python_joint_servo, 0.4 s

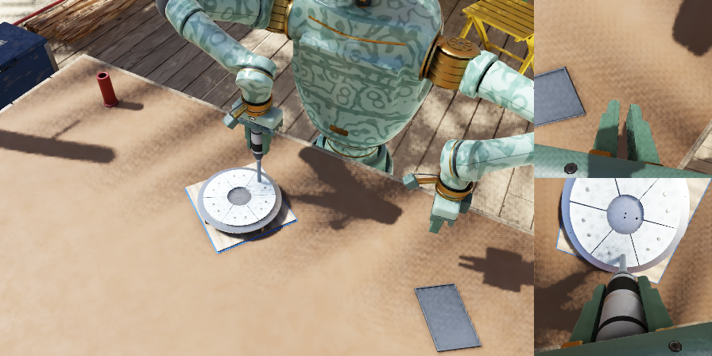R joints 130 29 -108 113 136 -92 105, 460 -96 171, 0 1 -100, 1 -100 -1, 33. L joints 109 76 -93 123 -125 111 -71, 432 350 122, 0 1 -100, -99 -15 0, 10. Torso joints 203. Base. Camera 1157 340 976, -57 -34 -75, -51 86 0
right.servo_j([2.265, 0.511, -1.882, 1.972, 2.371, -1.606, 1.830])
right.gripper.move(0.033)
left.servo_j([1.905, 1.331, -1.619, 2.145, -2.173, 1.933, -1.236])
left.gripper.move(0.010)
torso.move(0.203)
base.move(0.000, 0.000, 0.000)

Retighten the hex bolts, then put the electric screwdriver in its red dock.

right.servo_j([2.254, 0.510, -1.887, 1.976, 2.354, -1.598, 1.833])
right.gripper.move(0.023)
left.servo_j([1.906, 1.329, -1.618, 2.144, -2.173, 1.935, -1.236])
